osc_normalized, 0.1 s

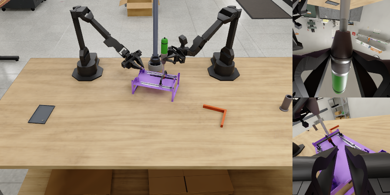R 224 -87 145, 64 70 -31, 66 -71 -25, 15. L 279 35 248, 45 -89 9, 89 46 -1, 36. Camera 1519 -42 956, -78 -1 -63, -1 100 -1

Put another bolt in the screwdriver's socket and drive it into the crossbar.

[0.000, 0.000, 0.000, 0.000, 0.000, 0.000, 0.55, 0.001, -0.002, -0.011, 0.006, 0.001, 0.000, 0.21]
